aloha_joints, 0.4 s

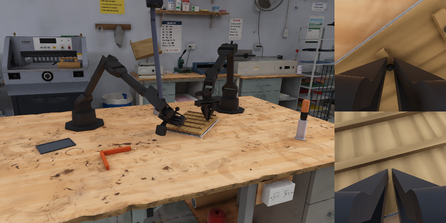R joints 44 37 86 57 59 -107, 330 -4 796, -37 65 -67, 87 49 0, 4. L joints 52 12 110 0 58 -124, 291 175 804, 0 0 -100, 8 -100 0, 6. Camera 1417 -471 1230, -90 33 -29, 34 94 1
[0.906, 0.213, 1.923, -0.002, 1.005, -2.160, 0.09, 0.770, 0.638, 1.499, 0.996, 1.028, -1.876, 0.05]

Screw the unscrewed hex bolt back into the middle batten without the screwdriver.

[0.906, 0.213, 1.923, 0.000, 1.005, -2.787, 0.43, 0.770, 0.638, 1.499, 0.996, 1.028, -1.876, 0.05]
